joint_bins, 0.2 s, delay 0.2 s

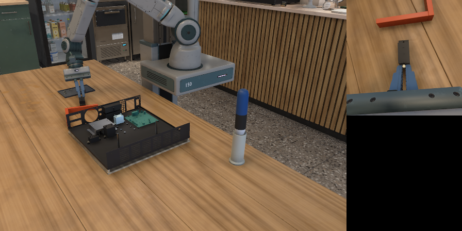R joints 116 50 -14 104 48 53 -147, -135 -430 783, 47 -10 -88, -30 -95 -5, 6. Torso joints 500. Base. Camera 1146 -868 1304, -72 54 -43, 59 80 0

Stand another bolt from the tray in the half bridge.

128 128 128 128 128 128 128 0 128 128 128 128
